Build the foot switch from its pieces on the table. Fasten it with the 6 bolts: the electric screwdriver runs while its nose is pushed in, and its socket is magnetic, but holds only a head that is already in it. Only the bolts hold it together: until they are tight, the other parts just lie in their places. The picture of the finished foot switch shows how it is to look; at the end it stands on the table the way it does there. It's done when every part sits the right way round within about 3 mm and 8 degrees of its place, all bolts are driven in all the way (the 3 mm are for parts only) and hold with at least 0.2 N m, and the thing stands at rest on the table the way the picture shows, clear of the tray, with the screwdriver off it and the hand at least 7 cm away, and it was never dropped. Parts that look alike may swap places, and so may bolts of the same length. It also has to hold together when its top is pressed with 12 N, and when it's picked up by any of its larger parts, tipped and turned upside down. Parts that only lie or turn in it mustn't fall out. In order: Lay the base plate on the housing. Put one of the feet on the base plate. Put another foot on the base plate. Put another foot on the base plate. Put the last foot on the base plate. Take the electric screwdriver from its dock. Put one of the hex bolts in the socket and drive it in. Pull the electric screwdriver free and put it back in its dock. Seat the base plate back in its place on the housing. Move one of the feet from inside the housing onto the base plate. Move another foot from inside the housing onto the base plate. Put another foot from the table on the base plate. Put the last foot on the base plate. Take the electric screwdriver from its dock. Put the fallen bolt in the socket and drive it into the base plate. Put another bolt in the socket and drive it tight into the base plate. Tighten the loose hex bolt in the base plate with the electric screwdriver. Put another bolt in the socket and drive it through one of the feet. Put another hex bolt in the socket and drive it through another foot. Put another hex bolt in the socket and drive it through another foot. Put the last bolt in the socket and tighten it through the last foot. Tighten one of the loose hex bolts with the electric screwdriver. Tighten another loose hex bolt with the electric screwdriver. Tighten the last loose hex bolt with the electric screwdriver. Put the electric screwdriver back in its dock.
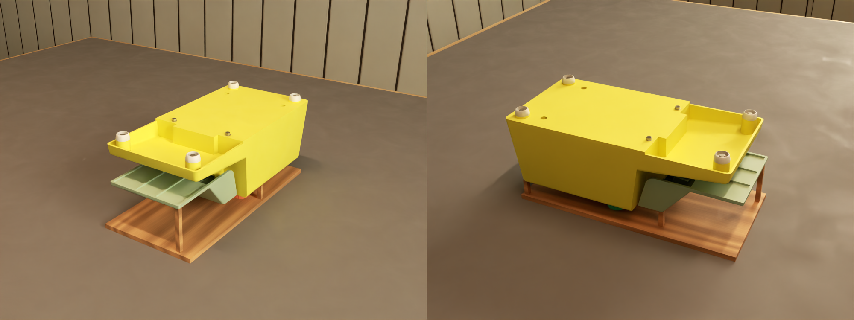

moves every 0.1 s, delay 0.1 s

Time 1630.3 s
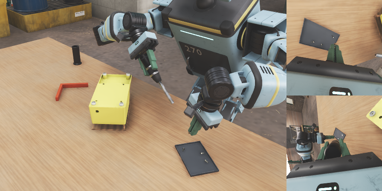C530 R509606470528558424441573534032e457605572 L542643434477595523463470588003e630596431

L493492514496531514500
L492492515496531515500e502501500
L492492515495531515500
L492492515494530516500
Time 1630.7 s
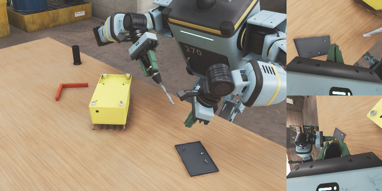C530 R509606470528558424441573535032e457606571 L538639441470590530514473595003e631598432

L491493515494529516500
L490493514494528516500
L490494514495524514500
L491495512496519511500
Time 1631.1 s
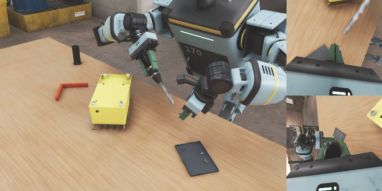C530 R509606470528558424441573535032e457606571 L534636447463585537557490581003e631600432

L493496509497513508500
L495497506498507505500
L497498504
hold
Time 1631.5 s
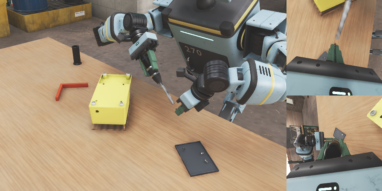C530 R509606470528558424441573535032e457606571 L532634451461583540571499571003e630601432

L500500500500500500500
hold
L500500500
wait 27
R500500500
R501502499
R503504498
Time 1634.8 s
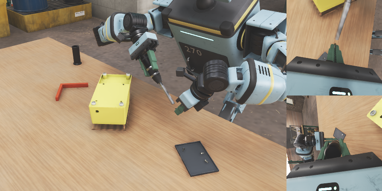C530 R509606470528558424441573534032e457606571 L531634451461583540571499571003e629601432

R504506497
R504506496
R504505497 L500499500
R503503498
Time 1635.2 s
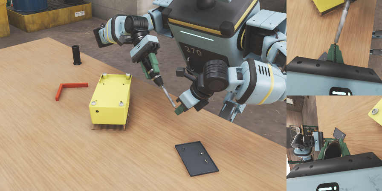C530 R511608468528558424441573534032e458607570 L531634451461583540571499571003e629601432

R502502498
R502503498
R503503497
R503503497
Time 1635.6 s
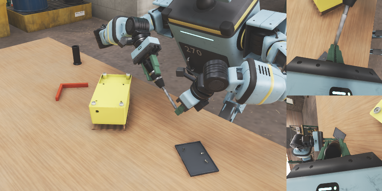C530 R512610467528558424441573534032e458608569 L532634450461583540571499571003e629601432

R504503496
hold
R503502497
hold
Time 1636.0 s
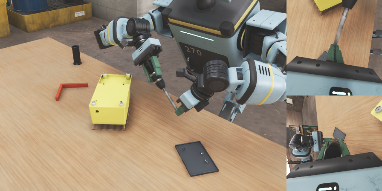C530 R512610466527559424441573535032e459608568 L532635450461583539570499571003e629601432

hold
hold
hold
L498498502500501501509
